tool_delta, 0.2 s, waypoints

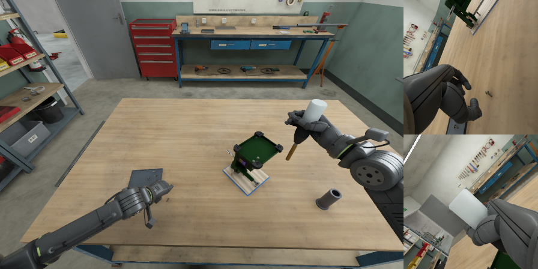R 249 270 350, -91 0 42, 42 -1 91, 0, tips 15 42 99, 17 45 104, 4 37 100, -11 41 103, -24 65 92. L -156 623 292, -14 97 21, -68 6 -73, 11, tips 15 -23 90, 15 -56 92, 6 -37 62, -8 -34 55, -18 -33 50. Base. Camera 670, 0 69 72, 100 0 0

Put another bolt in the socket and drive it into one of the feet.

R501500500500499500500t507525483i499473483m500499499r500499500l500500500 L501503503496503477499t500500500i500500500m500500500r500500500l500500499 B500500500
